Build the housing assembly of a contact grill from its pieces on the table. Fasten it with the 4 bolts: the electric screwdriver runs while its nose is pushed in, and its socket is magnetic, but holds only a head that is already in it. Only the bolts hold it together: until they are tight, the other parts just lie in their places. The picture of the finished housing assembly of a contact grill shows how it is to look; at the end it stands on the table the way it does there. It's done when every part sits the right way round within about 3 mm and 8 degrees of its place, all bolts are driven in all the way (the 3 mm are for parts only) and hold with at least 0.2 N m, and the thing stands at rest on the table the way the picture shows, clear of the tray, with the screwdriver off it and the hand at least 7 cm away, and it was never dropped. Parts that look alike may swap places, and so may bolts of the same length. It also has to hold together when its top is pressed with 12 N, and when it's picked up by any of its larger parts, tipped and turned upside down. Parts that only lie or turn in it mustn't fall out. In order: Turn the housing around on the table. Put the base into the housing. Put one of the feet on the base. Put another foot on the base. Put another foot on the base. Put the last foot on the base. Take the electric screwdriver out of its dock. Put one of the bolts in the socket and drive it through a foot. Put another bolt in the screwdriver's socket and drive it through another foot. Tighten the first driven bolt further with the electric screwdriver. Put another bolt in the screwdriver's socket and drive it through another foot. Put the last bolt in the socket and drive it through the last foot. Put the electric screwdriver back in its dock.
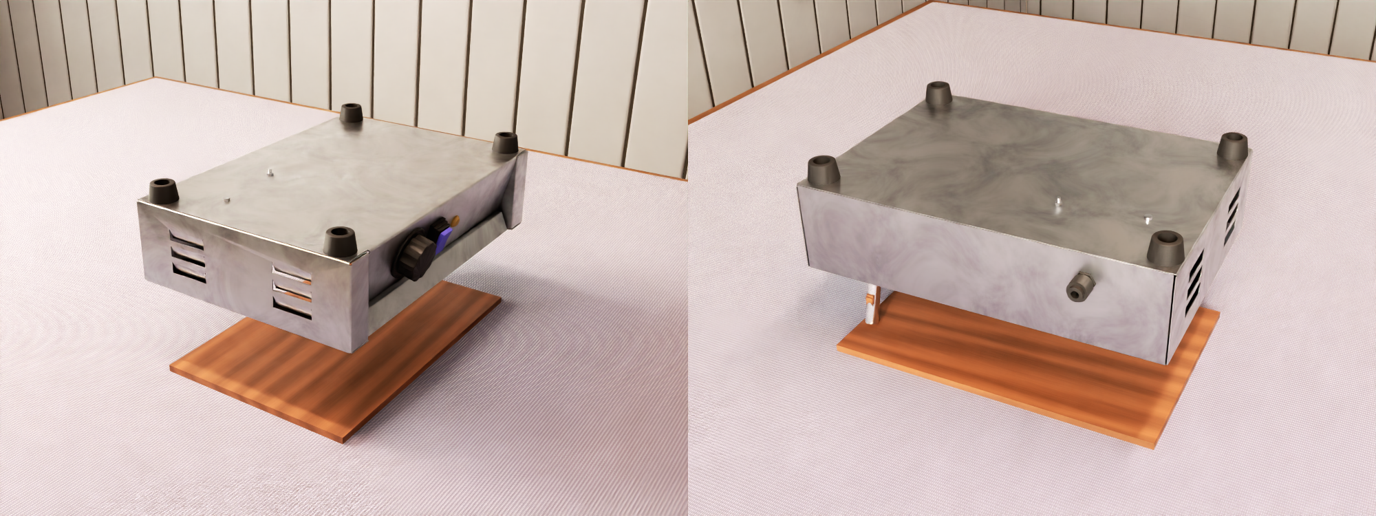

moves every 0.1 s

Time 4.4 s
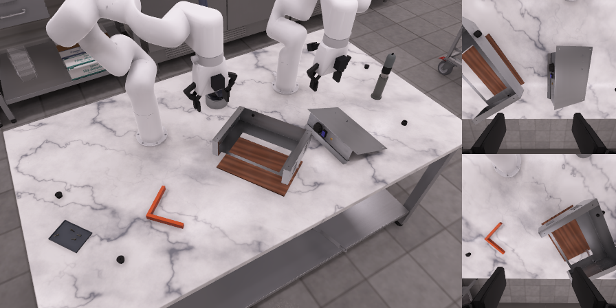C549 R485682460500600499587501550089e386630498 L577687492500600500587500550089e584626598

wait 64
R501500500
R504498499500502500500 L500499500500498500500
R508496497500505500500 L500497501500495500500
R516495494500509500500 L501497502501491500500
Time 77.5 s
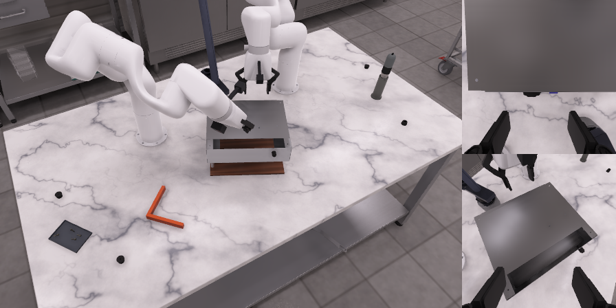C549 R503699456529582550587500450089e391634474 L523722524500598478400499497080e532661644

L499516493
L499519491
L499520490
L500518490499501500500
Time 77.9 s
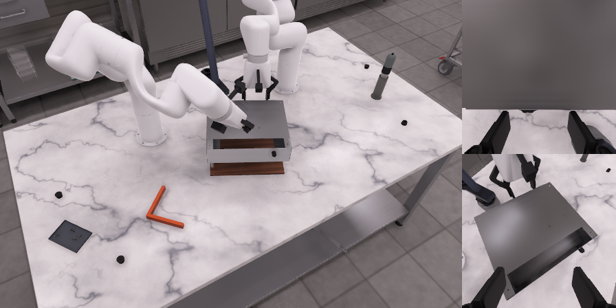C549 R503699456529582550587500450089e391634474 L523728521500598478400499497080e529655639

L501515491
L500511494
L499507496
L500504498
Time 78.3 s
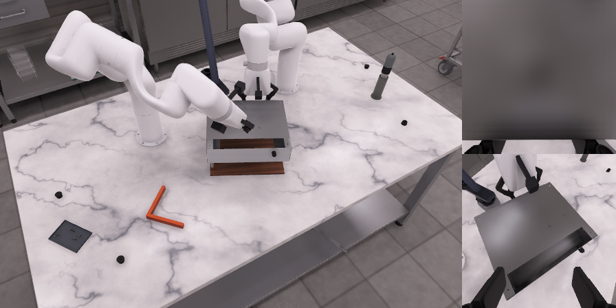C549 R503699456529582550587500450089e391634474 L523734517500598478400500498080e528651634

L500501499
hold
L500500500500500500460
L500500500500500500460
L500500500500500500460
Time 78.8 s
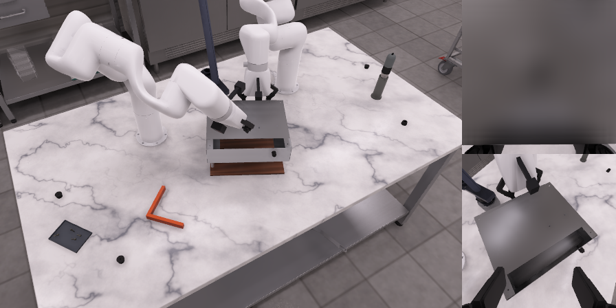C549 R503699456529582550587500450089e391634474 L523735517500597478400499498077e527651634

hold
L500499500500500500460
L500500500500500500460
L500500499500500500490
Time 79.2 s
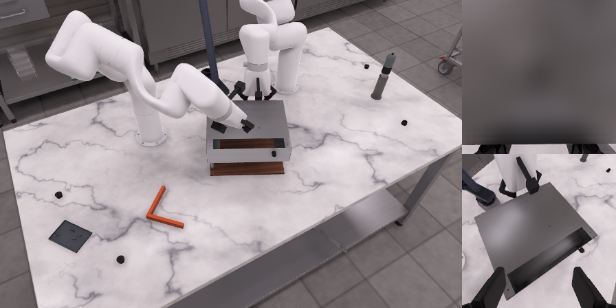C549 R503699456529582550587500450089e391634474 L523735517500597478400499498063e528651634

L500500500500500500490
L500500500500500500490
hold
hold
hold
hold
hold
hold
hold
hold
hold
hold
hold
L500499500
hold
L500500500
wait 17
L500500498
L499499497500499500500
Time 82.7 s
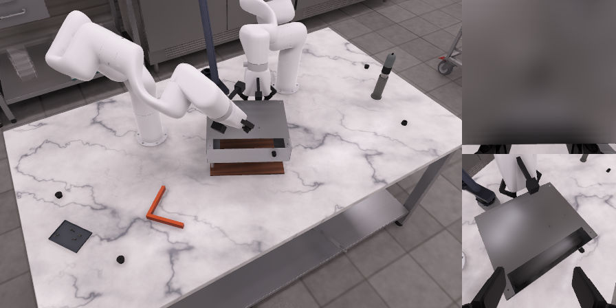C549 R503699456529582550587500450089e391634474 L523735517500597478400499498063e528651634

L499499494
L498499493500499500500
L498499494
L498499496500499500500
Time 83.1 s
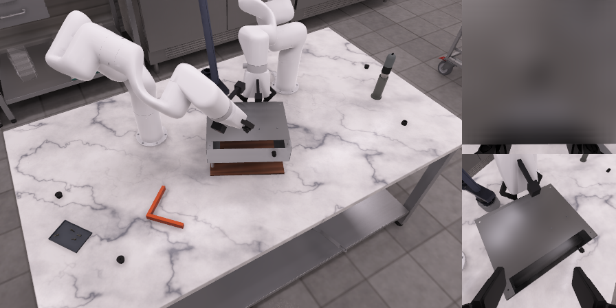C549 R503699456529582550587500450089e391634474 L523735515500598478400500497063e526649631

hold
hold
hold
hold
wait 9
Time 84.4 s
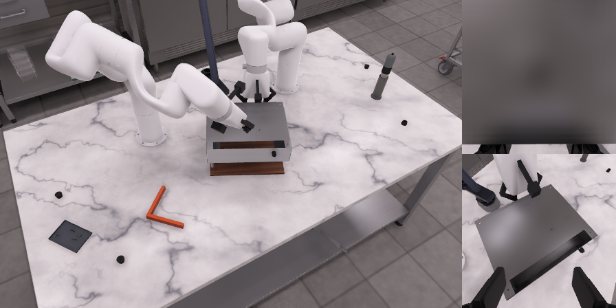C549 R503699456529582550587500450089e391634474 L522735514501598478400500496063e525649630

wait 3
L500499499
L500499498
hold
L500499498
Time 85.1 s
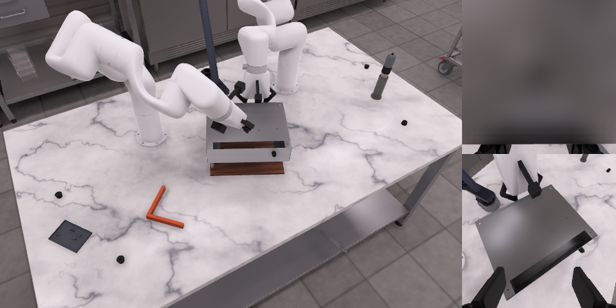C549 R503699456529582550587500450089e391634474 L522735514501598478400500496063e525649630

L500499497
L500499496
L500500496
L500500495
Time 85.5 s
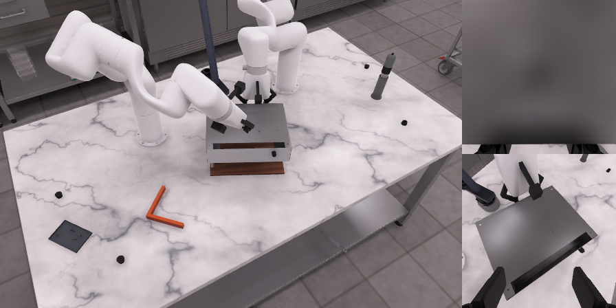C549 R503699456529582550587500450089e391634474 L522735512500598478400500497063e524648628

L500500494
L500500494
L500500493
L500500493
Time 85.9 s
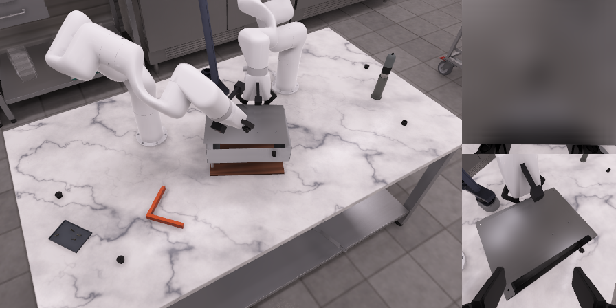C549 R503699456529582550587500450089e391634474 L523735510500598478400499499064e524646626

L500500492
L500500493
L499500494
L500500495500499500500
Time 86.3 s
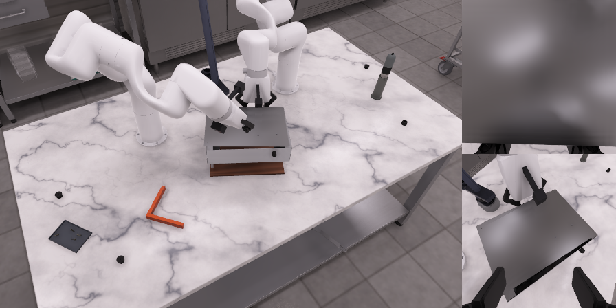C549 R503699456529582550587500450089e391634474 L523735507500597478400500496063e522645623

L500500495
L500500496
L500500498
hold
hold
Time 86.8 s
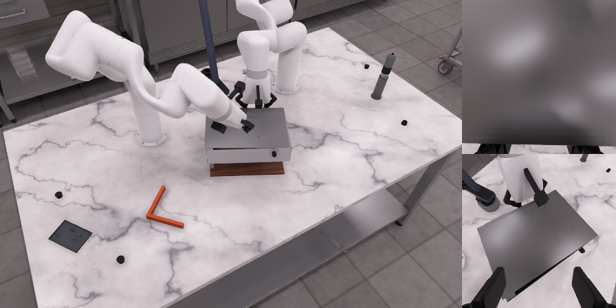C549 R503699456529582550587500450089e391634474 L522735506500597478400499496063e522644621

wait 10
L501500500
L501500499500499500500
L501500499500498500500
hold
hold
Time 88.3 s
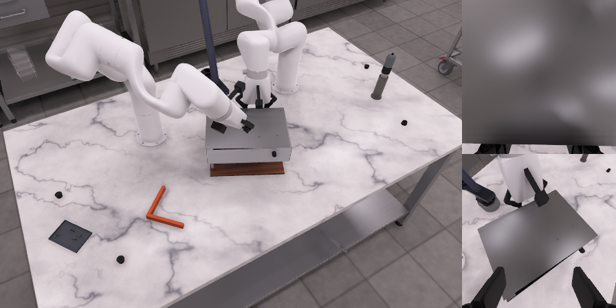C549 R503699456529582550587500450089e391634474 L523735506501597477400499495063e522644621

hold
hold
hold
hold
hold
hold
hold
hold
hold
hold
hold
L501501500
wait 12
L500501500501499499500
L501501499
hold
hold
hold
hold
hold
hold
hold
hold
hold
hold
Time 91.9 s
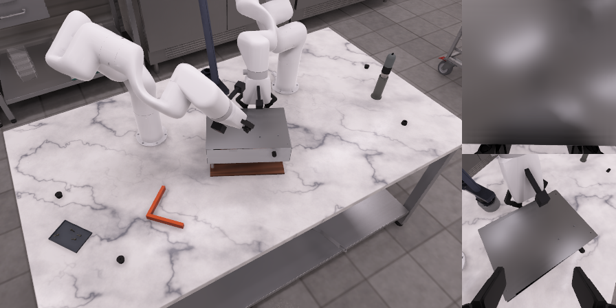C549 R503699456529582550587500450089e391634474 L523735505501597478400499494063e521644620

hold
hold
hold
hold
L501500499500498499500
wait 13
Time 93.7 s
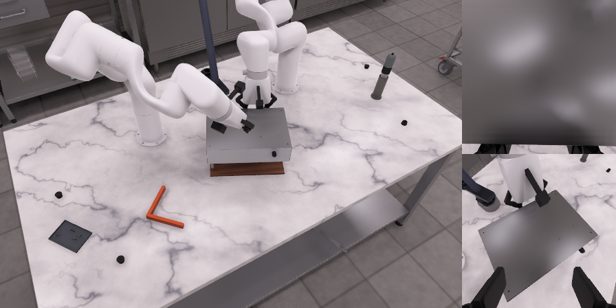C549 R503699456529582550587500450089e391634474 L523735505501597477400500493063e521644620

L501500500500500500517
hold
hold
hold
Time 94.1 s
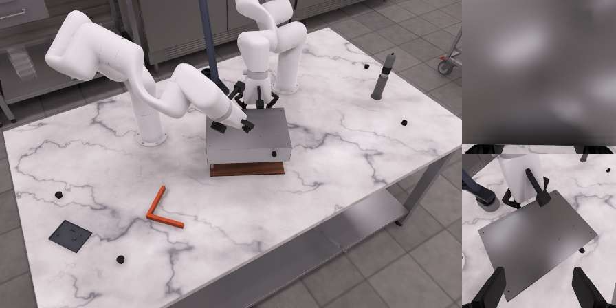C549 R503699456529582550587500450089e391634474 L523735505501597477400499493081e521644620

hold
L500499501
L500497503
L500493506
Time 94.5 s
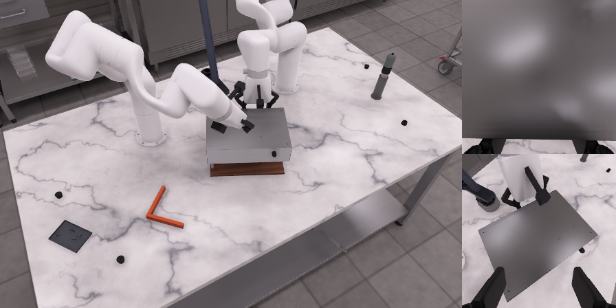C549 R503699456529582550587500450089e391634474 L523734506501597477400500493080e522645621

L500488508
L501483509e502512517
L500478509
L499476507
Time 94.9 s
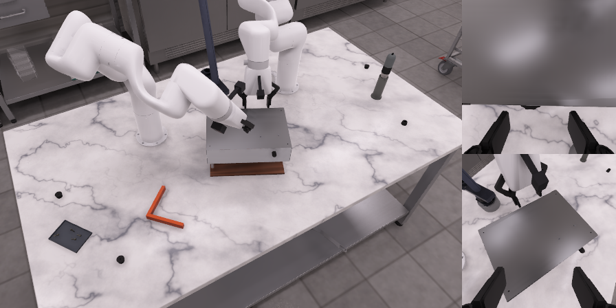C549 R503699456529582550587500450089e391634474 L523726510501597477400499493080e523649629

L498477504
L499483502
L499489501
hold
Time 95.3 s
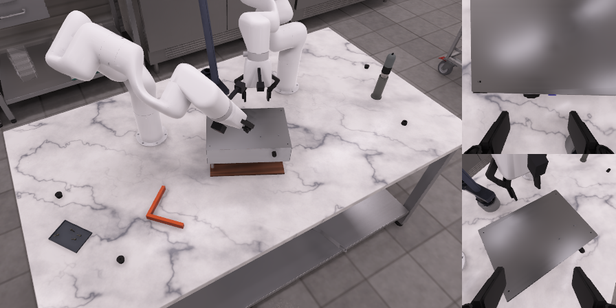C549 R503699456529582550587500450089e391634474 L523719511501597477400499493080e524651632

L500499500
L501500500
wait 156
R499499499
R496496497499501501500
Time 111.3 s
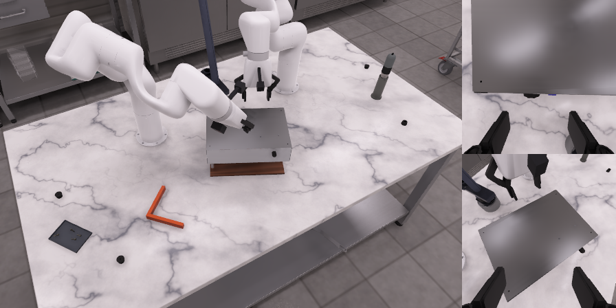C549 R503699456528582550587500450089e391634474 L523719511501597477400500493080e524651631

R492493493498503501500
R485489486497506502500
R477488479496508503460
R470490471495510504460
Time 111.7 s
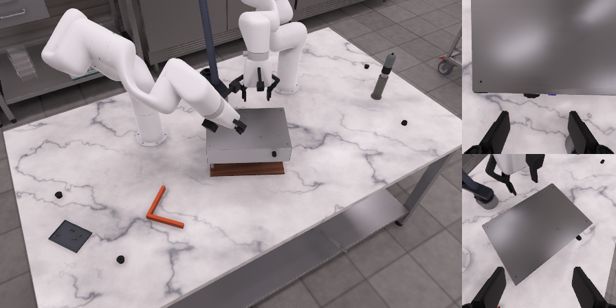C549 R497695450530585543582500443089e386635478 L523719511501597477400499493080e524651631

R466496468494510505460
R465501465495510505460
R465506465495509505464
R464510466495509505500e493502509
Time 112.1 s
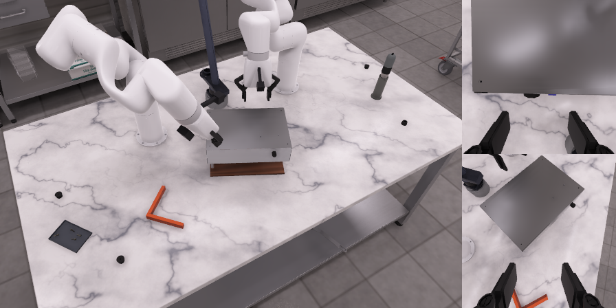C549 R484694437530589533574500432064e381635485 L523719511501597477400499493080e524651631

R464513467496509505500
R465516466496509504500
R466517466496508505500
R466519467496508505500
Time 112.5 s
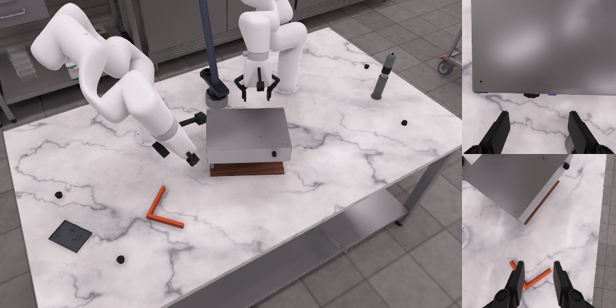C549 R469700422528593524564500423042e380635487 L523719511501597477400500493080e524651631

R466520468496508505500
R466522467496509505500
R467523467496509505500e507497495
R466524467497509506500
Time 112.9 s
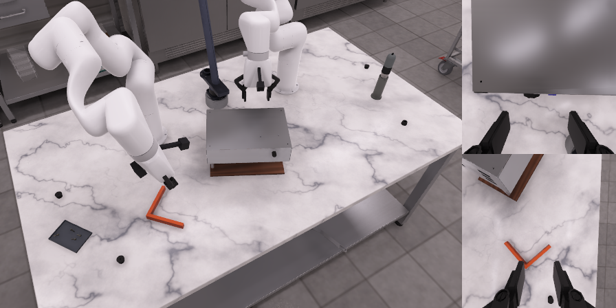C549 R452710406523596515553500415042e383633487 L523719511501597477400500493080e524651632

R468523468497509506500
R469524468496509505500
R467528468496509506500
R468530469497509506500
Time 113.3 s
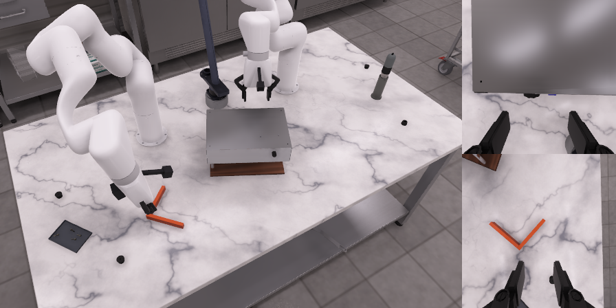C549 R438722392517598508540501409042e387633482 L523719511501597477400500493080e524651632

R470530470497508506500
R470531471497509506500
R472531473497509506500
R475530476497509506500
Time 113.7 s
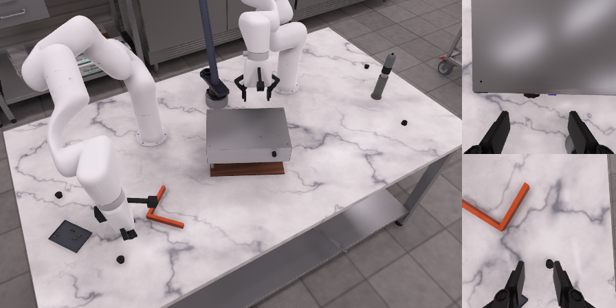C549 R425735379509600503528501404042e386637472 L523719511501597477400499493080e524651632

R477529478498509506500
R482527481498508506500
R486521486498506505500
R494513492499503503500
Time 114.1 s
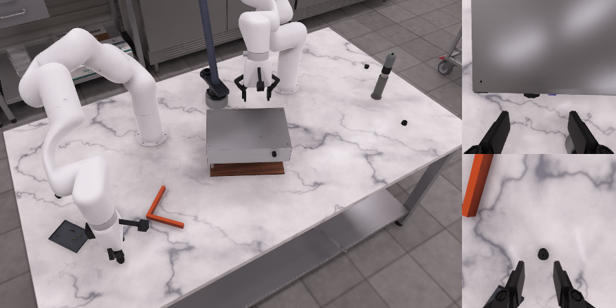C549 R416745371501600500517500401042e385643464 L523719511501597477400500493080e524651632

R496508495499502502500
R500504498
hold
hold
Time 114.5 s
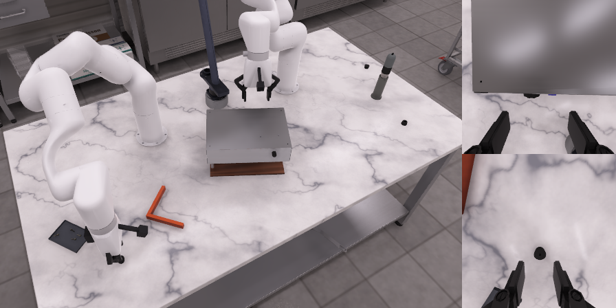C549 R415748370500600499515500401042e385644463 L523719511501597477400500493080e524651631

hold
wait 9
R500501500
R501503500
R501507499
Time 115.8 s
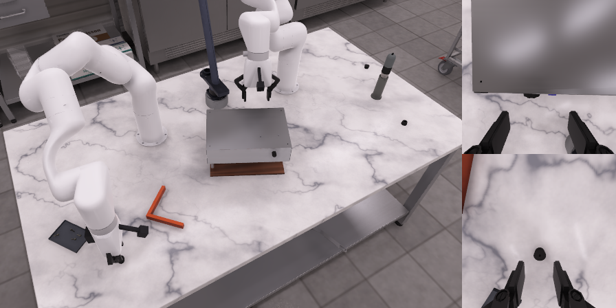C549 R416748370500600499515499401042e385644463 L523719511501597477400500493080e524651631

R501512499
R500517499
R501517499
R501515499
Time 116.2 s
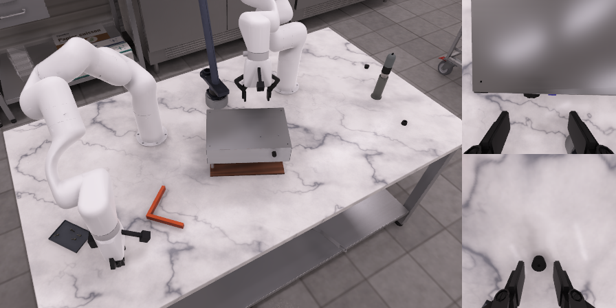C549 R416755369500600500515500401042e384647460 L523719511501597477400500493080e524651631

R499510500
R500506500
hold
hold
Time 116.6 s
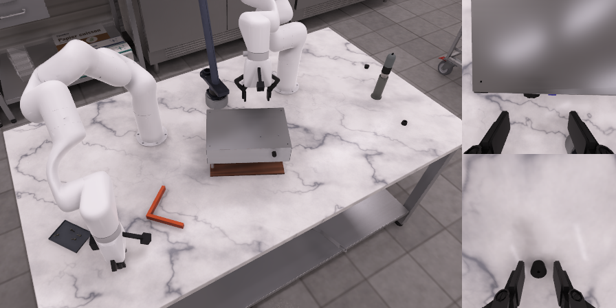C549 R416758369500600499516500401042e384649458 L523719511501597477400500493080e524651631

hold
R499500500500500500460
R499500500500500500460
R500500500500501500460
R500500500500501500462
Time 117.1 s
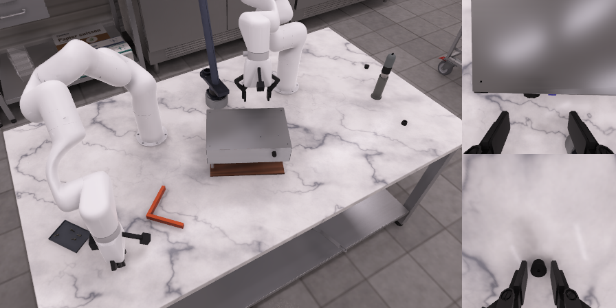C549 R416758369500600499515499401029e384649459 L523719511501597477400500493080e524651631

hold
R500500500
hold
hold
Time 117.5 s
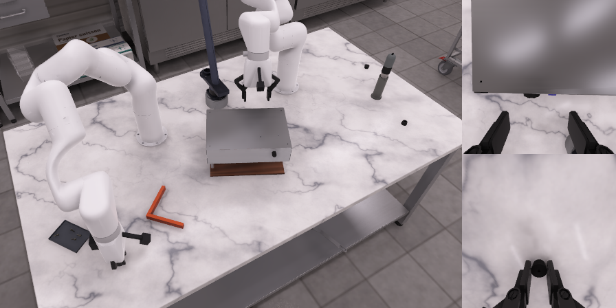C549 R416757369500600499515500401023e384649459 L523719511501597477400500493080e524651631

hold
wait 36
R501496501501500498500 L500498499499501500500
R503490503502499496500 L499494498497502501500
R506478506503500493500e498493510 L499488495494503504500
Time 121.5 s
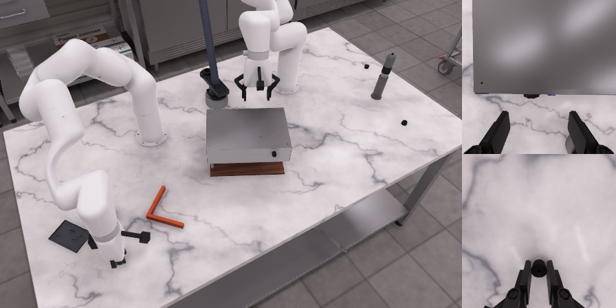C549 R416756370502600501515500401023e383648460 L523718511500597475400499495080e525651632

R511468510505500490500 L499483492492505506500
R515461514506500487500 L498477488489507507500
R517458518508500485500 L497473484487509508460e510500507
R520456521508499484500 L497473481487509510460
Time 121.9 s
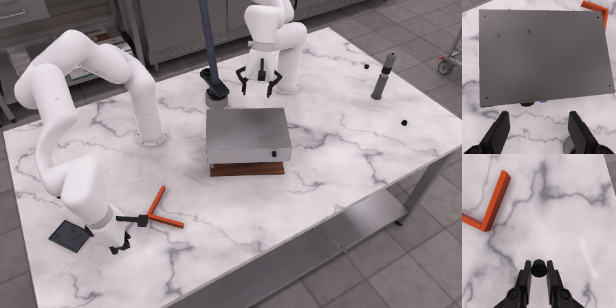C549 R422740376519598509515506401023e381644467 L522709505487591462401489506080e529652636

R522457525508499484500 L496474479487509511460
R523460528509500484500 L495475477487508511500
R526463528509500484500e493497515 L494476477488508511462
R528467530509499484500 L494476476488509511500
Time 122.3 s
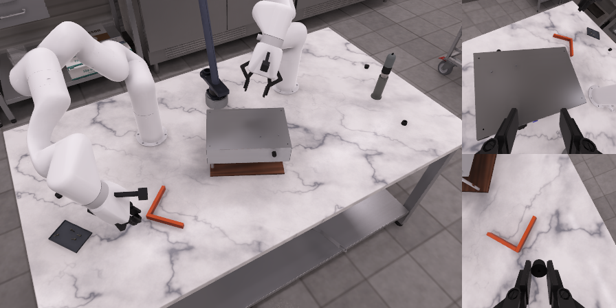C549 R432723387540589519518513402023e377642475 L520698496468579449405476522055e535645632

R530469531508499484500 L494478475488509512500e515478482
R529473532508500484500 L495482475489508512500
R530475533508500484500 L494483474489508512500
R530477534508499485500 L493486474489508512500
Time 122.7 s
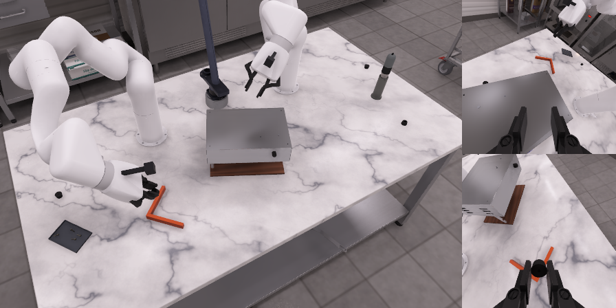C549 R444711401559576529522519404023e372642482 L517689485448563442415465539036e542635623

R530478533508499485500 L492488474490508513500
R531480533508500485500 L493490474491508513500
R533482534508500485500 L493491475491509513500
R534483533508499484500 L493494476492508513500
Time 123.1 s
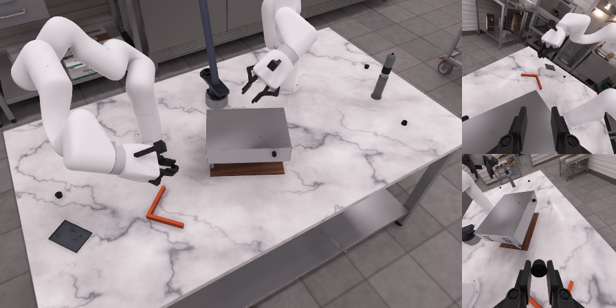C549 R456703414571560536526525407023e367646487 L514685475433545442426458553036e549626607

R534483533508500484500 L492497476492508514500
R533483533508500484500 L490501477493508514500
R534483535508500484500 L490505476493508514500
R534485533508500483500 L489506480493508514500
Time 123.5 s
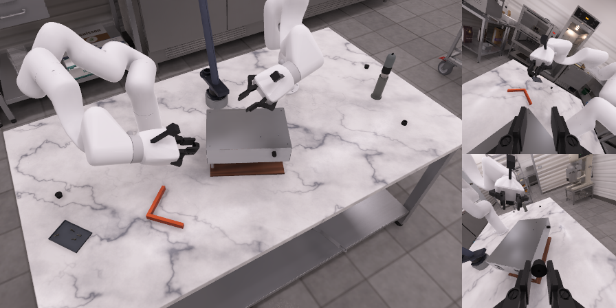C549 R472695430583535543534529411023e360653489 L510684463417522448445451567036e556622588

R535488533508500483500 L490508484494507513500
R534491532508500484500 L492506489496505510500
R531494529507501485500 L494505494498504506500
R527496525506501487500 L498502497499502503500
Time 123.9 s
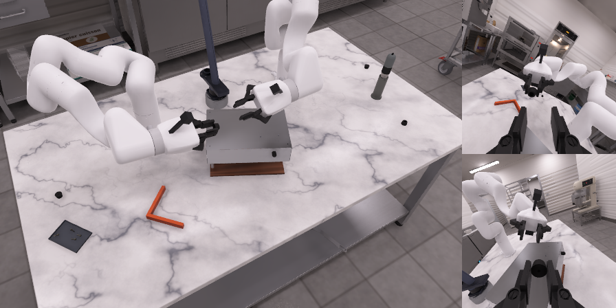C549 R486690444588509546542530414023e355662486 L507687458412506454458449575036e561623573

R521496518505501489500
R515497513504500492500 L499499500
R509498508503500496500
R505498504501500498500
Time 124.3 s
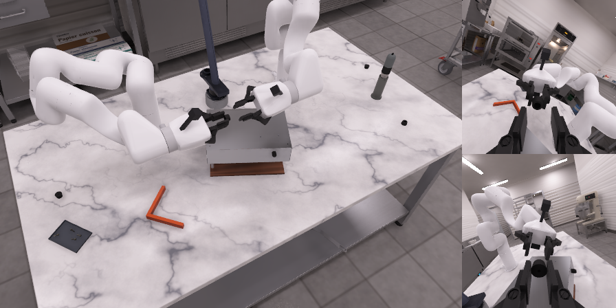C549 R493689451588496547545531416023e353669481 L507687457411505454458448575036e561623572

hold
R500500500500500500500
hold
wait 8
L499500499
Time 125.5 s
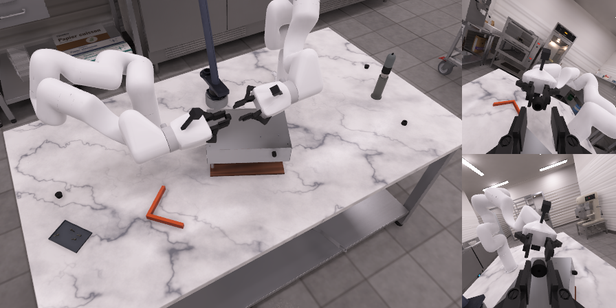C549 R494689451589496546545531416023e353670480 L507687457411505454458448575036e561623572

L497501499
L493501497
L490501495
L489501495
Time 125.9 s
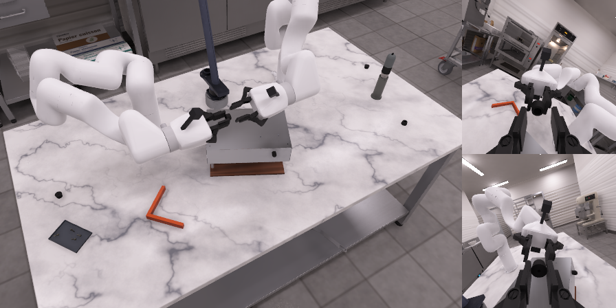C549 R494689451589496546545531416023e353670480 L503688456411505454459448575036e561623571

L490503495
L491502496
L494502497
L496500499
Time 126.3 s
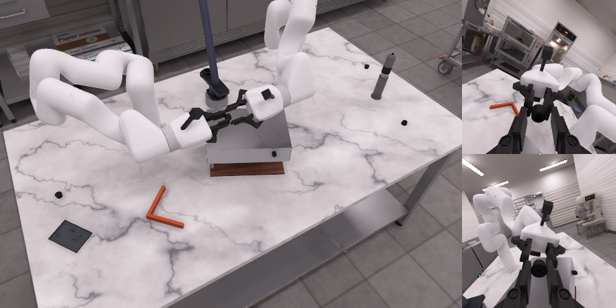C549 R494689451589496546545531416023e353670480 L500688454411505454458448575036e562624568

hold
L500500500
L500500500500500500465
hold
hold
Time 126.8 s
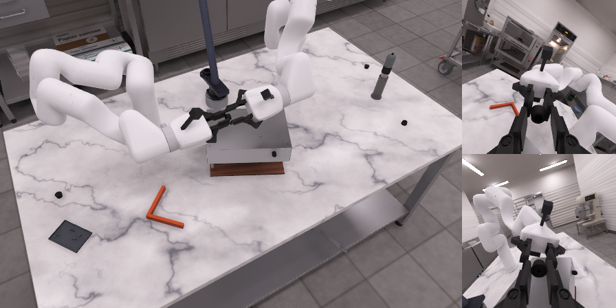C549 R494689451589496546545531416023e353670480 L500688454411505454458448575031e562624568

hold
R500500500 L500500500
hold
hold
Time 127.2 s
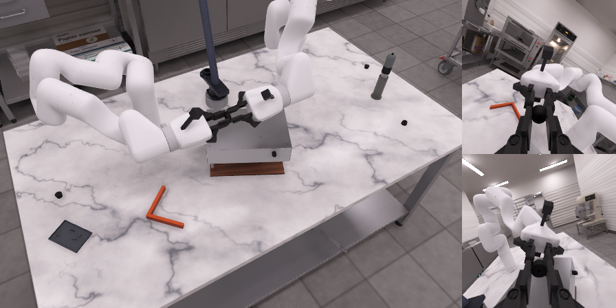C549 R494689451589495546545530416023e353670480 L500688454411505454458448575021e562624568

hold
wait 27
R500500500500500500519
hold
hold
